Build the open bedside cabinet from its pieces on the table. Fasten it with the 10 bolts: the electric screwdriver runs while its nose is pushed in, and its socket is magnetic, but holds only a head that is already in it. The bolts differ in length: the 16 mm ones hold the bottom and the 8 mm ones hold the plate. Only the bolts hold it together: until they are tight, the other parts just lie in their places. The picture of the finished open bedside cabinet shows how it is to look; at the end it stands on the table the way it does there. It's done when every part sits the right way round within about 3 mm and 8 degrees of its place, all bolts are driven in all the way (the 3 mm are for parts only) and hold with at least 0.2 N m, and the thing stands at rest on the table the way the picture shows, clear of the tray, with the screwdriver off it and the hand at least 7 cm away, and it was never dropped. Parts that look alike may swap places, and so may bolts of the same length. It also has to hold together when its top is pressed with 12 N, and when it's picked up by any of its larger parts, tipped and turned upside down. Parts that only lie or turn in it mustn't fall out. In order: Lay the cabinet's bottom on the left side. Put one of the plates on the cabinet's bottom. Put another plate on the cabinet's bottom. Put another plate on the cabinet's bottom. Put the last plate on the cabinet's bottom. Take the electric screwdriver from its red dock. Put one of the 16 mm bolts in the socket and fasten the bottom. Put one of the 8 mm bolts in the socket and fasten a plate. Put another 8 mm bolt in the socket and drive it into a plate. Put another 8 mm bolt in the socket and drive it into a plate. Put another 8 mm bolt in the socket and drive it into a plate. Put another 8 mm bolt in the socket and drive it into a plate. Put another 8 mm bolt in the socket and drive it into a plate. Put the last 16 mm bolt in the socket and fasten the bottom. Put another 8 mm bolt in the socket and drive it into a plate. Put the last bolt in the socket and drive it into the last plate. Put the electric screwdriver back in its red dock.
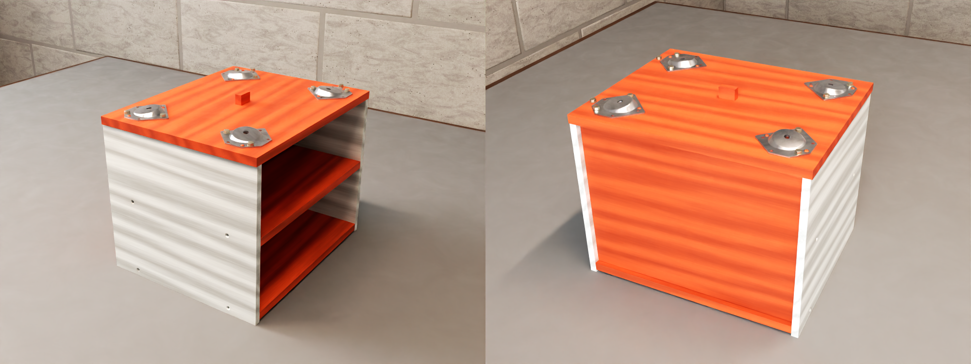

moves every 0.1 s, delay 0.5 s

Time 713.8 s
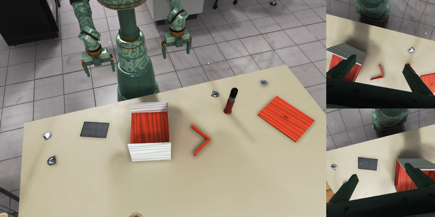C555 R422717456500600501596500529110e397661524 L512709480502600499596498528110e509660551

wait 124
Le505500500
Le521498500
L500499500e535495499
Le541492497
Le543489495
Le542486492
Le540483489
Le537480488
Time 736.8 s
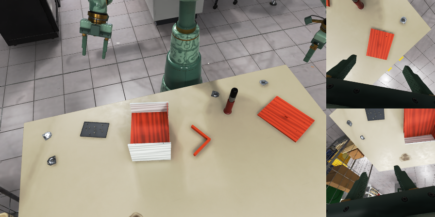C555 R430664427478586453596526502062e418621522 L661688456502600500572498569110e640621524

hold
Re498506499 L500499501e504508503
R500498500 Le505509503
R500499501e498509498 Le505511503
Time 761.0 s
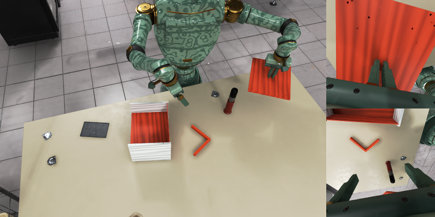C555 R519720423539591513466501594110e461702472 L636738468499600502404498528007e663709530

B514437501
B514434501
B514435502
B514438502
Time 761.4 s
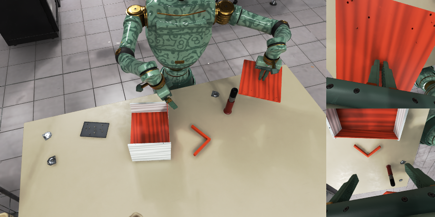C555 R502720418539591513466501594110e443702466 L619738463499600502404498528007e644709525

B513443502
B511450501
B509459500
B506469501
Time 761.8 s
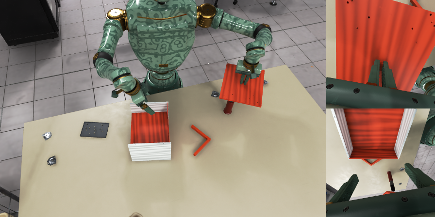C555 R475720410539591513466501594110e417702457 L592738455499600502404499528007e618709517

B504481501
hold
hold
hold
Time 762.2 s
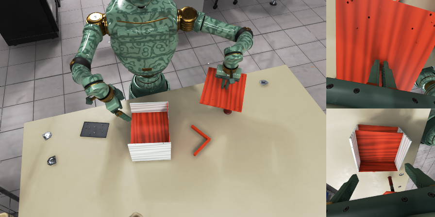C555 R453720403539591514465501594110e395702450 L570738448499600502404499527007e596709511

hold
hold
hold
hold
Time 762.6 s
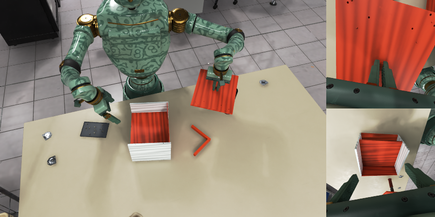C555 R447720401539591514465501594110e391702449 L563738447499600502404499527007e592709510

hold
hold
hold
hold
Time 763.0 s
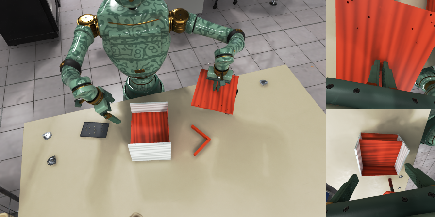C555 R447720401539591514465501594110e391702449 L564738447499600502404499527007e592709510

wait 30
L501502501
L503511501
L504519502500501500500
L503523502
L502518501500501500500
L501508501
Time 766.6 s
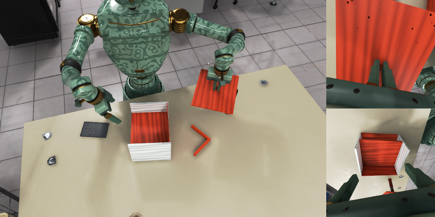C555 R447720401539591514465501594110e391702449 L564738447499600502404499527007e592709510

L500501501
hold
hold
hold
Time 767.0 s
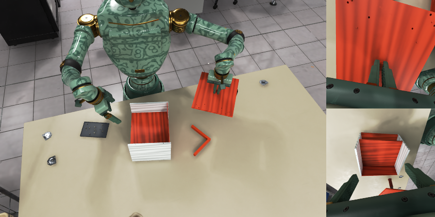C555 R447720401539591514465501594110e391702449 L565747447499600502404498528007e592714512

hold
hold
hold
hold
hold
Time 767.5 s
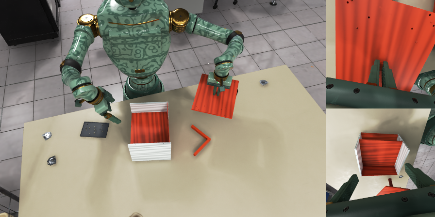C555 R447720401539591514465501594110e391702449 L565748447500600502404499529007e592714512

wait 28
L500498501
L503490502500499501500
L507479503500497501500
L505466500500494500500
L498459496499491500500e499476490
L481468489499489500500e494475481
L465483483500488500500
L455493480500488500500
L452498480500489500500
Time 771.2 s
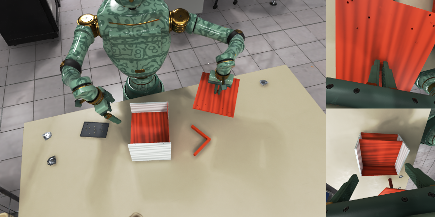C555 R447720401539591514465501594110e391702449 L567742448498600502403498525007e592710512

L452499481500491500500
L450499482499492500500
L450498482499495500500
L451497482
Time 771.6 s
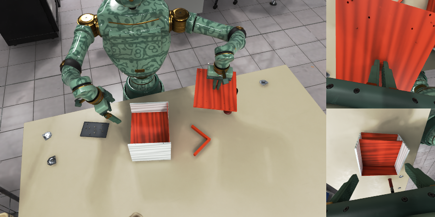C555 R447720401539591514465501594110e391702449 L558732442498600502400498509007e588703501

L451498481
L450500480
L451502480
L451504480
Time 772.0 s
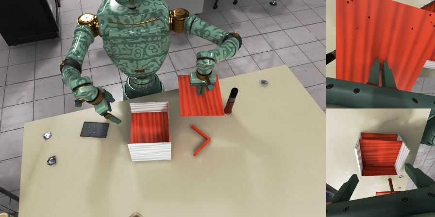C555 R447720401539591514465501594110e391702449 L537732433499600502400499495007e578700486

L453508481
L454512484
L455515485
L456517485
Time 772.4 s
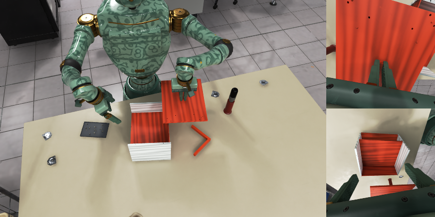C555 R447720401539591514465501594110e391702449 L516732424499600502400499494007e562699472

L461519487
L467520490
L480519494
L491517498
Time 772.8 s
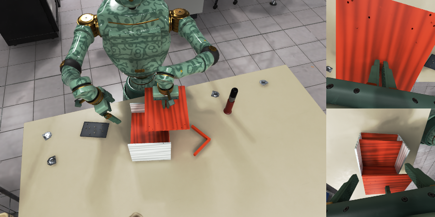C555 R447720401539591514465501594110e391702449 L496736416499600502400499494007e544701463

L498510500
hold
hold
hold
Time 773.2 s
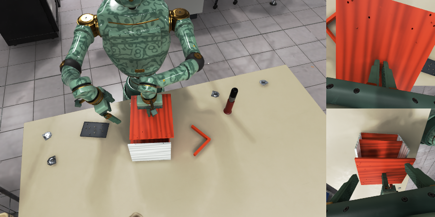C555 R447720401539591514465501594110e391702449 L481745411499600502400499494007e531706460

hold
hold
hold
hold
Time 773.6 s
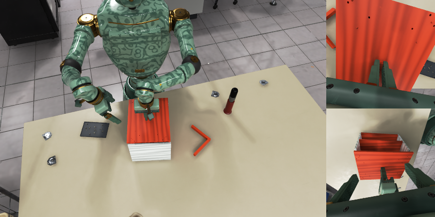C555 R447720401539591514465501594110e391702449 L480748410498600501400499495007e530708460

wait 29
L500499500
L501503499
L501506498
L501507499
L501505500
hold
hold
L500499501
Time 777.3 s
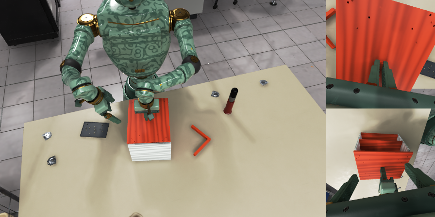C555 R447720401539591514465501594110e391702449 L480750410498600501400498495007e530710460

hold
hold
hold
hold
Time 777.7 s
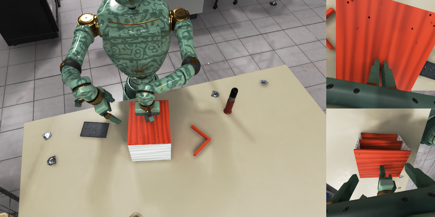C555 R447720401539591514465501594110e391702449 L480752409498600501400498495007e530711461

L500499501
L500500501
L501501501
L500501500
hold
L499500500500500500500
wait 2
L499500501
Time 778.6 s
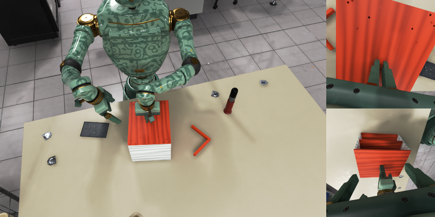C555 R447720401539591514465501594110e391702449 L480753409498600501400498495007e530711461

hold
L500500502
hold
L500500501
L500500500
hold
L500500499
L499500499
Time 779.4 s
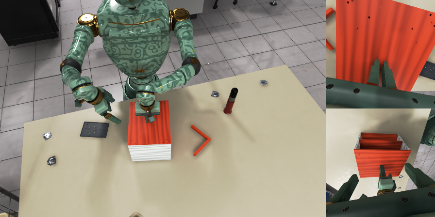C555 R447720401539591514465501594110e391702449 L480753409498600501400498495007e531711461

L499500500
L498500501
hold
L499499502
L500499502
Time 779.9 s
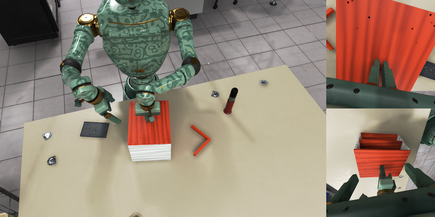C555 R447720401539591514465501594110e391702449 L480753409498600501400498495007e530711461

L501500502
L500500501
hold
L499499500
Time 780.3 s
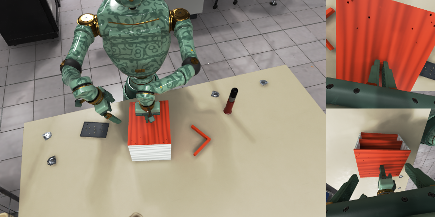C555 R447720401539591514465501594110e391702449 L480753409498600501400498495007e530711461

hold
hold
hold
hold
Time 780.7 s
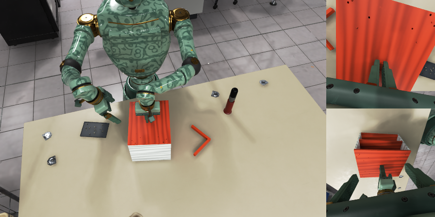C555 R447720401539591514465501594110e391702449 L480753409498600501400498495007e530711461

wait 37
L500500501500500500514
L500500501500500500509
hold
hold
L500499500500500500514
hold
L500498501
hold
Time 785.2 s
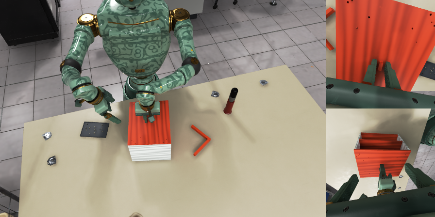C555 R447720401539591514465501594110e391702449 L480753409498600501400498495016e530711461

hold
hold
hold
L500499501
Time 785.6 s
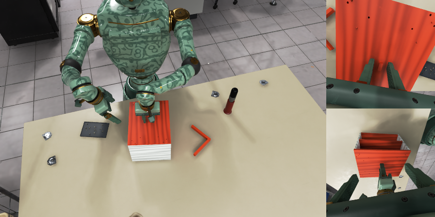C555 R447720401539591514465501594110e391702449 L480753409498600501400498495030e530711461

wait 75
R499500501500500500460
R492503502500501501460 L500491500
R482508503500503501469 L501481501500500500532
R471514505501506502500 L511476502499499500500
R464520506501508502500 L523476503497498499500
R460522506501510503500 L536481505496497497500
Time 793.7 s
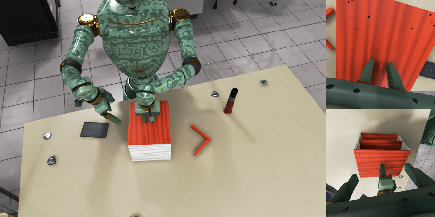C555 R447720401539591514465501594109e391702449 L480752410498600501400498495030e530711461

R456521507501511504500 L544487507495496496500
R454521508502511504500e464517516 L549491506494496496500
R454522509502512503500 L552494505494495496500
R455522509501513504500 L553496506493494496500
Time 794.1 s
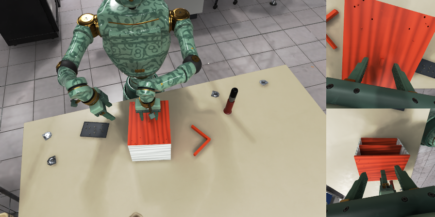C555 R437724402537592512471500596064e379708451 L484745410498600500400498494062e535706461

R454521508501513504500 L553495508493494495500
R455522508501514503500 L553494509492495495500
R456524507501514503500 L553493507492494495500
R457525507501514504500 L554494505492494496500
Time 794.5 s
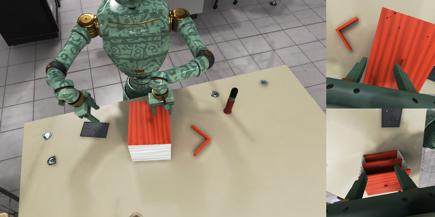C555 R418734405534594507487497599064e363716458 L502739413504600491401503488062e553704467

R457523507501514504500e479512524 L554493505492494496500
R457522508500515503500 L555493505491494496500
R458522508500515502500 L554492505491495496500
R457522507500514502500 L552492505492495496500
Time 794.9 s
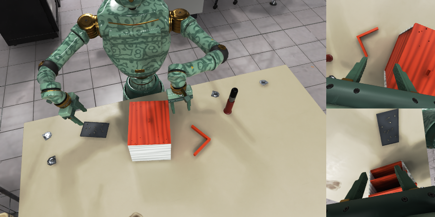C555 R399744407530595501509496600064e350721468 L525737416512597480402507479062e569704478

R455522507500514503500 L551494506492495497500
R454522507499514503500 L550494506493495497500
R454522506499513502500 L548493506494496498500
R454522507499512501500 L539494506495497498500
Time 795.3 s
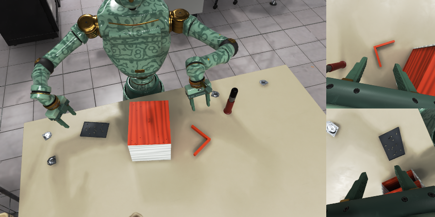C555 R380754410526596495530496595064e340725479 L548734418519593469405509470062e582706491

R455522507499512501500e492503520 L529496506496498498500
R456521507499511501500 L516498504
R459519507499510501500
R465516505499508501500
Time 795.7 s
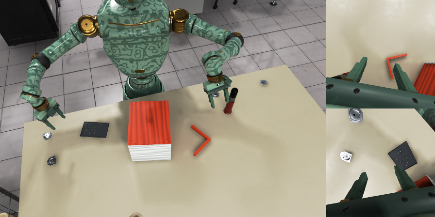C555 R360764412521597490549498587064e334726490 L570731421526588461408510462062e590707504

R473512504499506501500 L500499500
R485507503500503501500
hold
hold
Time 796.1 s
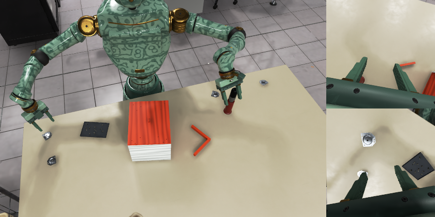C555 R341774415518597486563499577064e330726497 L580730424528586457409509460062e592707510

hold
hold
hold
hold
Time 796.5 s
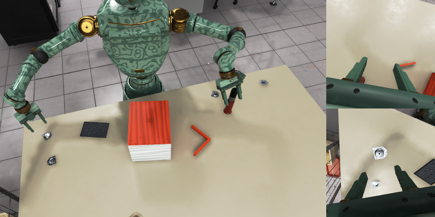C555 R331778416516597484569501572064e330727498 L580730423528586457409509459062e592707510

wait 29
R500506500502501502500
R501515501505502504500
R502527502508503508500
R503535504511504511500
R503536504510504510500
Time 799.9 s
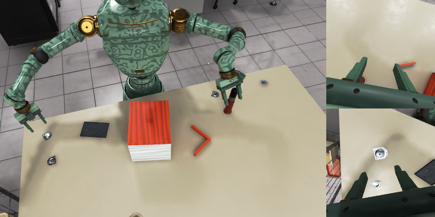C555 R331778416516597484569501573064e330727498 L580730423528586457409510459062e592707510

R502532502506503506500
R500525501503502503500
R500519501
R500512500500500501500
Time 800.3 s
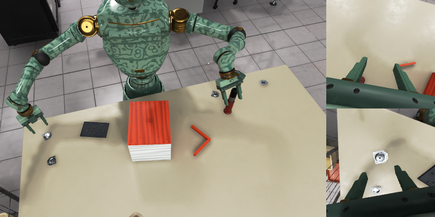C555 R332787417508599492571500570064e334731493 L580730423528586457409510459062e592707510

R499508500
R499505500
R500505501
R501503500
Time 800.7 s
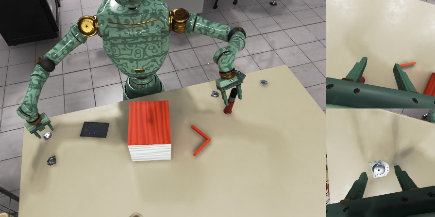C555 R332800417500600501574500567064e339736490 L580730423528586457409510459062e592707510

R500503500
hold
hold
hold
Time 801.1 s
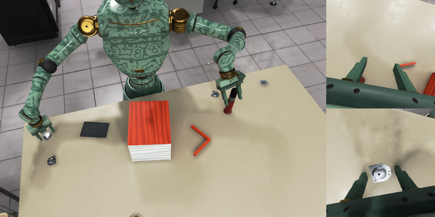C555 R332803417499600501574500567064e339737490 L580730423528586457409509459062e592706510

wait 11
R500504500
hold
R500505500
hold
hold
hold
hold
hold
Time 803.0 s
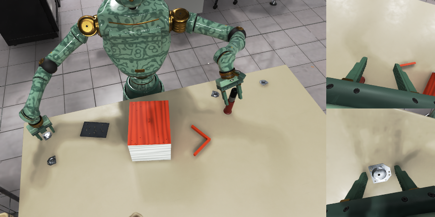C555 R332803417499600501574500567064e340737489 L580730424528586457409509459062e592706510

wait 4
R501505501500500499495
hold
R501505501500500500495
hold
R500505500500500499495
hold
R500505501500500500495
hold
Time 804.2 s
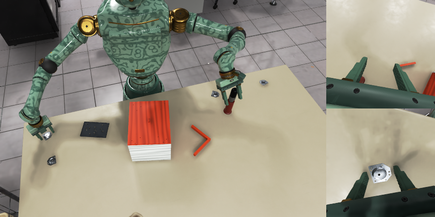C555 R332803417499600501574500567055e340737489 L580730424528586457409509459062e592707510

R500505501501500500495
hold
hold
hold
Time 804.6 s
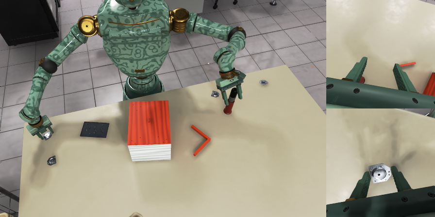C555 R332803417499600500574500567046e340737489 L580730424528586457409509459062e592707510

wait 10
R500502501500500499490
R500493501
R499481501500499500500
R500466502500497500500
R503458503500495500500
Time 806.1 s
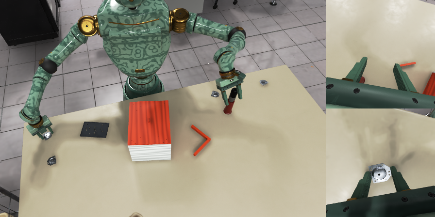C555 R332803417499600501574500567046e340737489 L580730424528586457409509459062e592707510

R508453502501493500500
R511451500501491499500
R511448500501490499500
R511447502500490500500
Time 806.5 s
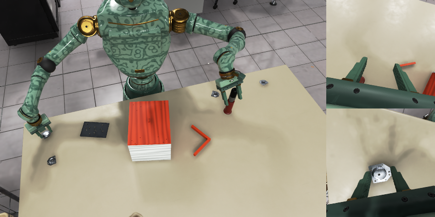C555 R332796418499600500573500569046e337734491 L580730423528586457409510459062e592707510

R511448502500489500500
R510448501501488499500
R509449501501488499500
R509448501500488500500
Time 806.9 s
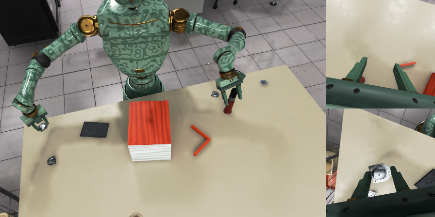C555 R336775418499600501564500577046e333726491 L580730423528586457409510459062e592707510

R510448501500487500500
R512449501500487500500e501468491
R513450503500487500500e500462494
R516453505500486500500e501463497
